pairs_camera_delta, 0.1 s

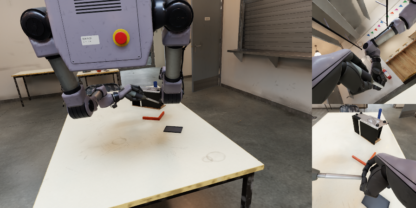R 26 -1 1294, -43 90 1, 4 1 100, 0, tips 16 40 108, 21 52 109, 5 44 65, -12 42 58, -28 39 53. L -94 -56 1229, 86 26 43, -38 90 21, 25, tips 15 -18 124, 21 -57 126, 5 -58 125, -12 -43 56, -28 -40 50. Base. Camera 591, -7 -94 -33

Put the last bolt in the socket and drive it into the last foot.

R: position x=+0 y=+1 z=+1 rotation rx=+5.5 ry=+1.8 rz=+2.9 thumb thumb_x=+0 thumb_y=+2 thumb_z=-1 index index_x=+0 index_y=-3 index_z=-2 middle middle_x=+0 middle_y=+0 middle_z=+0 ring ring_x=+0 ring_y=+0 ring_z=+0 little little_x=+0 little_y=+0 little_z=+1 | L: position x=+0 y=-1 z=+0 rotation rx=+0.0 ry=-0.1 rz=+0.1 grip=-14 thumb thumb_x=+5 thumb_y=-45 thumb_z=-17 index index_x=-2 index_y=+25 index_z=-12 middle middle_x=+0 middle_y=+18 middle_z=-10 ring ring_x=+0 ring_y=+0 ring_z=+0 little little_x=+0 little_y=+0 little_z=+0 | base forward=+0 left=+0 turn_left=+0.0
